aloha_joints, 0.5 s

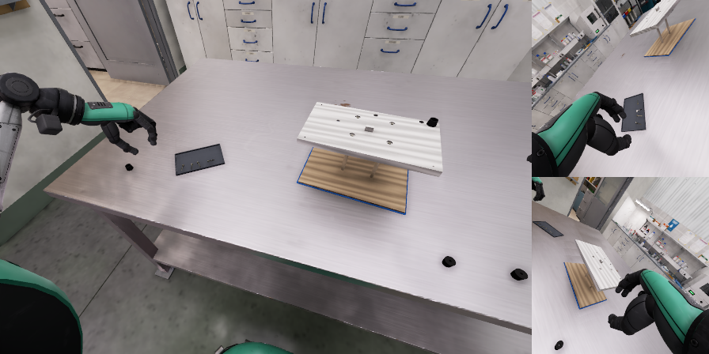R joints 17 44 23 131 75 -83 -9, 456 -266 255, 28 20 -94, 77 54 34, 42, tips 15 18 124, 24 75 125, 6 76 125, -10 41 66, -21 39 59. L joints 10 49 30 97 79 -85 -41, 471 468 139, 12 -8 -99, -84 53 -14, 31, tips 15 -23 124, 24 -69 126, 6 -70 125, -10 -40 66, -21 -39 60. Torso joints 206. Base. Head 18 39. Camera 155 26 491, 62 24 -75, 30 -95 -5
[0.183, 0.856, 0.531, 1.698, 1.382, -1.486, -0.710, 0.32, 0.015, -0.023, 0.124, 0.024, -0.069, 0.126, 0.006, -0.070, 0.125, -0.010, -0.040, 0.066, -0.021, -0.039, 0.060, 0.298, 0.770, 0.396, 2.282, 1.307, -1.449, -0.153, 0.44, 0.015, 0.018, 0.124, 0.024, 0.075, 0.125, 0.006, 0.076, 0.125, -0.010, 0.041, 0.066, -0.021, 0.039, 0.059, 0.206, 0.000, 0.000, 0.000, 0.313, 0.681]

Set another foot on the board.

[0.344, 0.954, 0.382, 1.268, 1.369, -1.455, -0.973, 0.30, 0.015, -0.025, 0.125, 0.024, -0.069, 0.125, 0.006, -0.069, 0.125, -0.010, -0.040, 0.066, -0.021, -0.039, 0.060, 0.298, 0.770, 0.396, 2.282, 1.307, -1.450, -0.153, 0.44, 0.015, 0.018, 0.124, 0.024, 0.075, 0.125, 0.006, 0.075, 0.125, -0.010, 0.041, 0.066, -0.021, 0.039, 0.059, 0.206, 0.000, 0.000, 0.000, 0.312, 0.681]
